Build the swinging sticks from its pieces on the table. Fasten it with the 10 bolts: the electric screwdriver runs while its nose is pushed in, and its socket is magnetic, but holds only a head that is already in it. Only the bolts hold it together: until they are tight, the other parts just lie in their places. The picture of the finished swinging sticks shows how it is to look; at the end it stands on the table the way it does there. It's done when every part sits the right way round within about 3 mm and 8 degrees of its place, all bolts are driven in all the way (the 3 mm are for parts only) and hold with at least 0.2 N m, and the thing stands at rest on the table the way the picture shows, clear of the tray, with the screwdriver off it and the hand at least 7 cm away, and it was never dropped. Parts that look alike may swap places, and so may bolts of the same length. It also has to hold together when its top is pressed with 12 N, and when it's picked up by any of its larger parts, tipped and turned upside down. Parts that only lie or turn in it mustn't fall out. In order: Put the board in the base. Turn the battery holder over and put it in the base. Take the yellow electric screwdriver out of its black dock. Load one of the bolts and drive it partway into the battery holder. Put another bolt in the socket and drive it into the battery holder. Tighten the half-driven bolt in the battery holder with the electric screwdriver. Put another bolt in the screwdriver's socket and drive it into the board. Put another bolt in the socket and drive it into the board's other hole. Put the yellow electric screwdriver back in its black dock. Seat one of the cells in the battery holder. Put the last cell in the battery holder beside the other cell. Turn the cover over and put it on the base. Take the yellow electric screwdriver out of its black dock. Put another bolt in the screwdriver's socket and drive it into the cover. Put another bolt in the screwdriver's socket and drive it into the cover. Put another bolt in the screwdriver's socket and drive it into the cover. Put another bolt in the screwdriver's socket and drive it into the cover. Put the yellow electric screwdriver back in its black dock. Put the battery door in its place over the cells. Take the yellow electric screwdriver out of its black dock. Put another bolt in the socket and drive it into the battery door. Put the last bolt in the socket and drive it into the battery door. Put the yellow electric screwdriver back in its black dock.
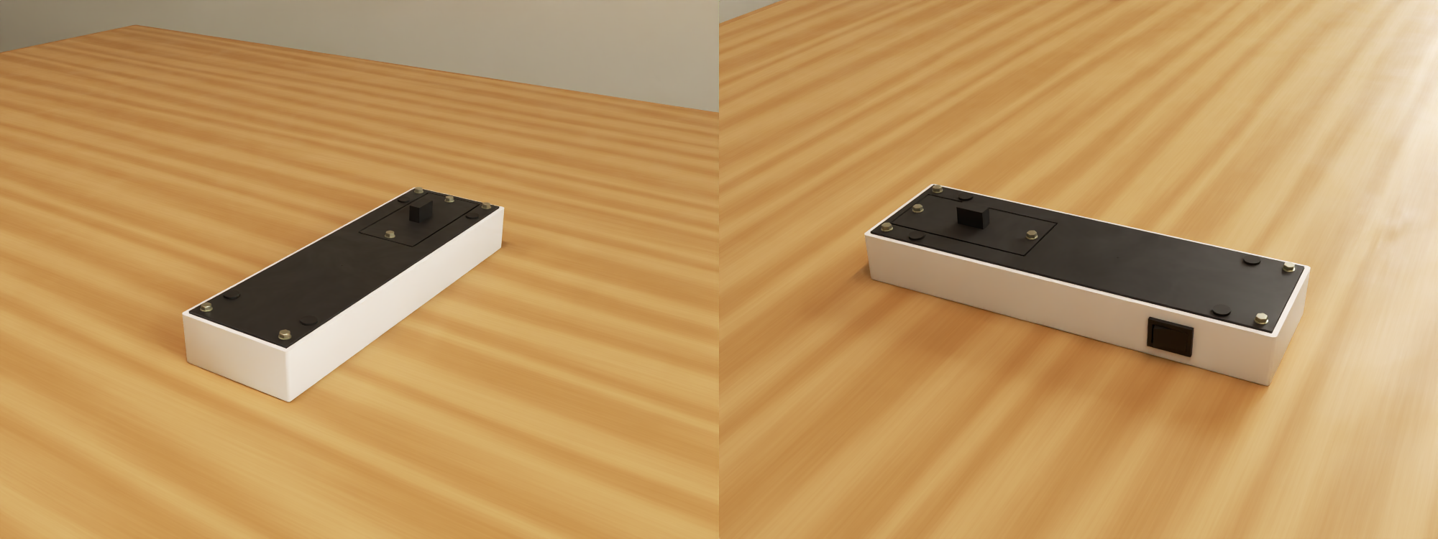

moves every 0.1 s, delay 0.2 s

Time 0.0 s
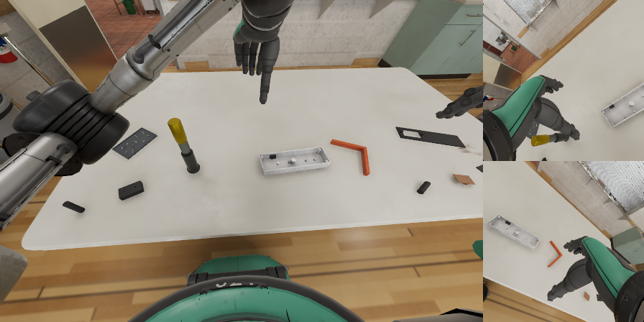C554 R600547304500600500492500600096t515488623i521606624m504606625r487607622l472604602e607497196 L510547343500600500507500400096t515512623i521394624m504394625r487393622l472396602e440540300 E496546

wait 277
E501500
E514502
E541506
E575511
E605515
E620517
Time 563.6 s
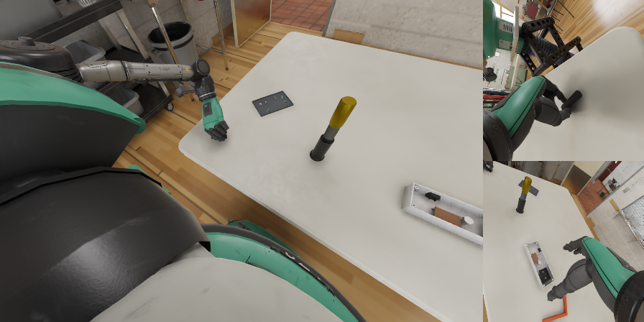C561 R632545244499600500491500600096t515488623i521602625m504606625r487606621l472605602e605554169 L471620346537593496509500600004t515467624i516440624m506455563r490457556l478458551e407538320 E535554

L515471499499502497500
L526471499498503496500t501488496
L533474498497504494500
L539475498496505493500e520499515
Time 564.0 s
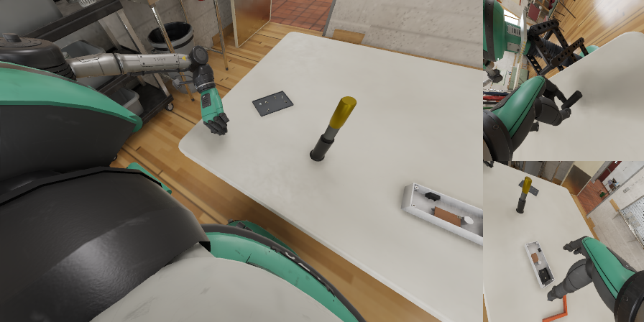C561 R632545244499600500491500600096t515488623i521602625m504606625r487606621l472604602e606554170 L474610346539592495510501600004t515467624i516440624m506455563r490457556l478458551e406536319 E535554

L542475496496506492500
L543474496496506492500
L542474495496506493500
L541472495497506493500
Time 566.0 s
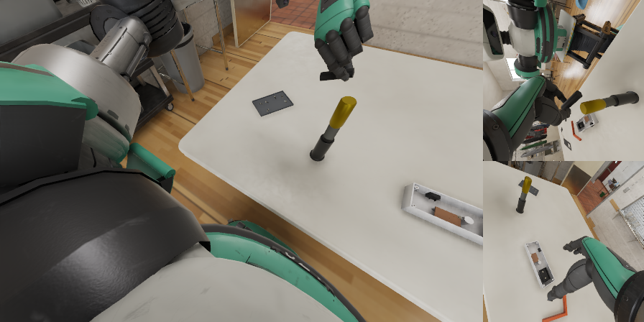C561 R632545244499600500491500600096t515488623i521602625m504606625r487606621l472605602e605554169 L546552327557575466549502587004t515466624i516440624m506455563r490457556l478458551e458526336 E535554

hold
hold
hold
hold
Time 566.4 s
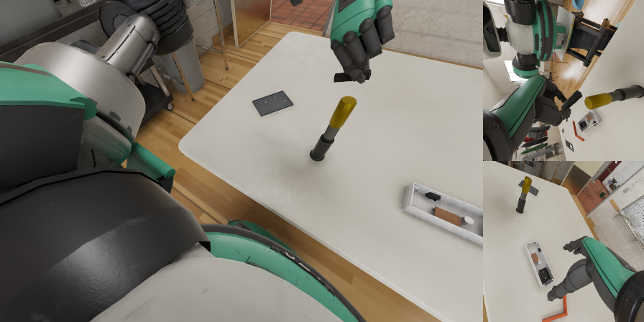C561 R632545244499600500491500600096t515488623i521602625m504606625r487606621l472604602e605554169 L551551323558574466552499586004t515466624i516440624m506455563r490457556l478458551e462526336 E535554

L500500500
hold
B500497500
B500491500
B500484500
B500477500
B500470500
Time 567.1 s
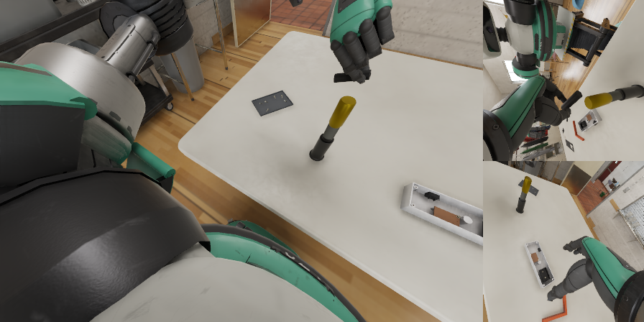C561 R632545244500600500491500600096t515488623i521602625m504606625r487606621l472605602e607554169 L552552323558574466552499586004t515466624i516440624m506455563r490457556l478458551e463526335 E535554

B499464500
B499459500
B499454500
B500449500
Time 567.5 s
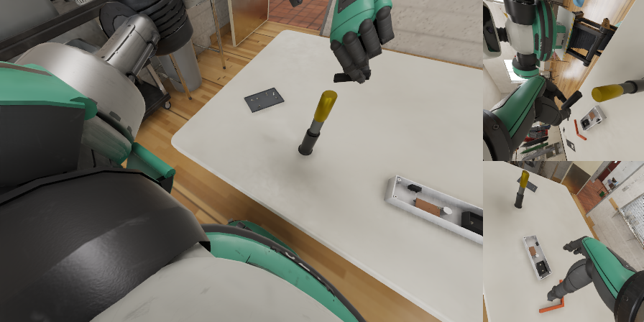C561 R632543245500600500490500600096t515488623i521602625m504606625r487606621l472604602e607552170 L552549324558574466551499586004t515466624i516440624m506455563r490457556l478458551e462524336 E535554

B500444500
B500441500
B499438500
B499436500
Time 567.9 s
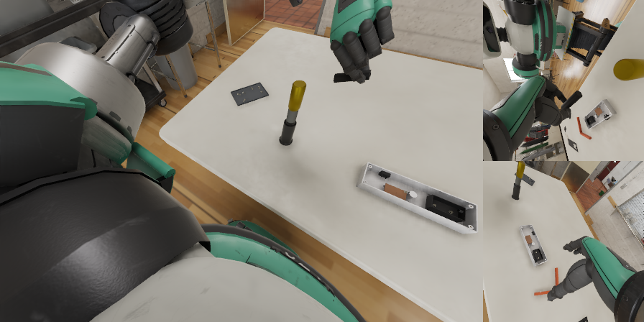C560 R635544241500600500492500600096t515488623i521602625m504606625r487606621l472604602e608553167 L555550321557574465553499585004t515466624i516440624m506455563r490457556l478458551e467525334 E535554

B499435500
B499435500
B499435499
Lt500489496 B500436500
